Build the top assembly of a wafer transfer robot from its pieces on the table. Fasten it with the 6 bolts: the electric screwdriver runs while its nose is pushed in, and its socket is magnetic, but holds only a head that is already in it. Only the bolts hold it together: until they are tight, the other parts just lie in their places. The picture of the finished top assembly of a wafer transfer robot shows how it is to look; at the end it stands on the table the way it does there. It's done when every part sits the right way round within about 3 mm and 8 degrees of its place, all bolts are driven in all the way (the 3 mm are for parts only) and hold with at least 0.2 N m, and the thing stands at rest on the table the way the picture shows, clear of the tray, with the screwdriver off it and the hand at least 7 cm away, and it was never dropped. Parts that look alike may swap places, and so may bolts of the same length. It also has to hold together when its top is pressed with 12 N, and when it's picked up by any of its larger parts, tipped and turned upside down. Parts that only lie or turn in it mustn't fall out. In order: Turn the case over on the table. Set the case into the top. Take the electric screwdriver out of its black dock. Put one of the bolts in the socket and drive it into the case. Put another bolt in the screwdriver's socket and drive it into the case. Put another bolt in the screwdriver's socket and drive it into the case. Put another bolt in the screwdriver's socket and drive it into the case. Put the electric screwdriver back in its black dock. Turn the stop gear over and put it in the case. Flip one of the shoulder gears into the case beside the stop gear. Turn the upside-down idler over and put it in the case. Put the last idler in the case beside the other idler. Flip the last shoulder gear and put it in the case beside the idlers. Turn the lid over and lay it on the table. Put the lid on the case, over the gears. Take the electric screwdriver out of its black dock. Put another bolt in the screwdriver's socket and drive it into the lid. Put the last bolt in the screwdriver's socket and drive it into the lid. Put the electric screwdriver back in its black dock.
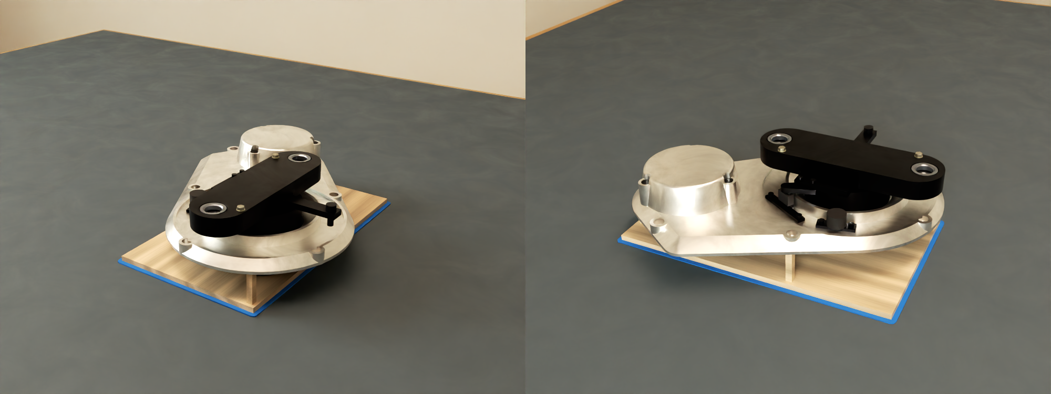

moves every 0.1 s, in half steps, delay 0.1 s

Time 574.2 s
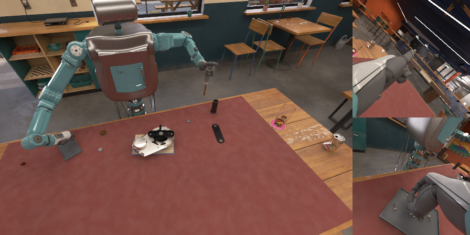C545 R336706402486596523571494570000t519541605i519553608m507545563e322645437 L542619455461499408408501539000t565405579i522455578m505456576e518617577

hold
hold
hold
hold
hold
hold
hold
hold
hold
hold
hold
Rt500504498
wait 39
Rt499504498
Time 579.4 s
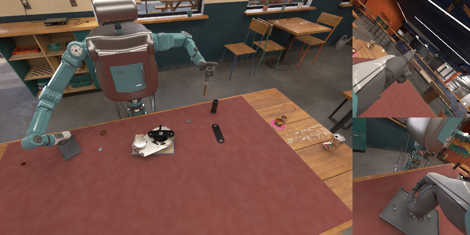C545 R337706402486596523571494570000t519541605i519553608m507545563e322645437 L542619455461499408408501539000t565405579i522455578m505456576e518617577

hold
hold
hold
Rt500504498
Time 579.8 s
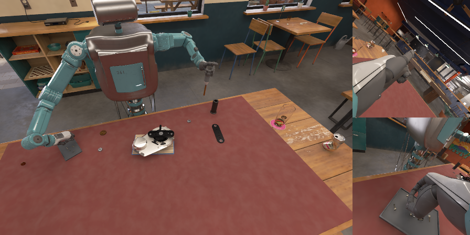C545 R337706402486596523571494570000t518541605i519553608m507545563e322645437 L542619455461499408408501539000t565405579i522455578m505456576e518617577

hold
hold
hold
hold
hold
hold
hold
hold
hold
hold
hold
hold
hold
hold
Ri501494496
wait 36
Rt501504498
hold
hold
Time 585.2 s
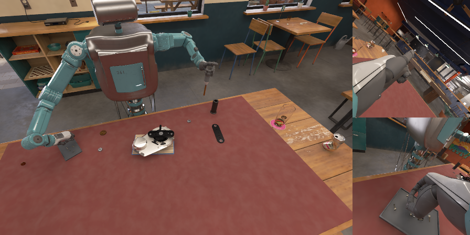C545 R337706402486596523571494570000t518541605i519553608m507545563e322645437 L542619455461499408408501539000t565405579i522455578m505456576e518617577

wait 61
Rt500503499
hold
hold
hold
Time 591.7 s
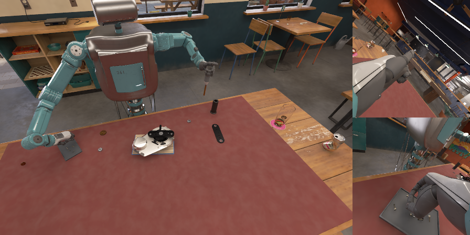C545 R336706402486596523571494570000t518541606i519553608m507545563e322645437 L542619455461499408408501539000t565405579i522455578m505456576e518617577

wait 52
Rt501503499
hold
hold
Ri501494495
hold
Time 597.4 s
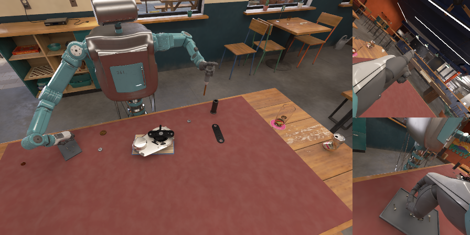C545 R337706402486596523571494570000t518541606i519553608m507545563e322645437 L542619455461499408408501539000t565405579i522455578m505456576e518617577

hold
hold
hold
hold
hold
hold
hold
hold
hold
hold
hold
hold
hold
hold
hold
hold
hold
hold
hold
hold
hold
hold
hold
Rt500503499
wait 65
Rt499503498
hold
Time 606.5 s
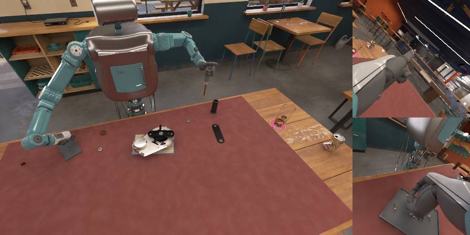C545 R337706402486596523571494570000t518541606i519553608m507545563e322645437 L542619455461499408408501539000t565405579i522455578m505456576e518617577

hold
hold
Rt500504499
hold
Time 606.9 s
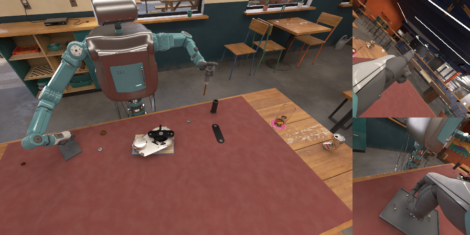C545 R337706402486596523571494570000t518541605i519553608m507545563e322645437 L542619455461499408408501539000t565405579i522455578m505456576e518617577

hold
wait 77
Rt501504499
hold
hold
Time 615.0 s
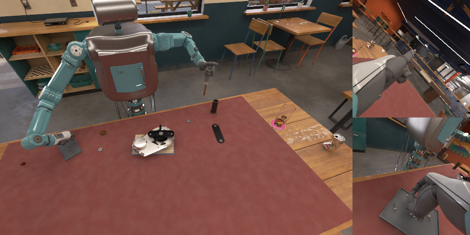C545 R337706402486596523571494570000t518541605i519553608m507545563e322645437 L542619455461499408408501539000t565405579i522455578m505456576e518617577

hold
hold
hold
hold
hold
hold
hold
hold
hold
hold
hold
hold
hold
hold
hold
hold
hold
hold
hold
hold
hold
hold
hold
hold
hold
hold
hold
hold
hold
hold
Ri501494496
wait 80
Rt500504498
hold
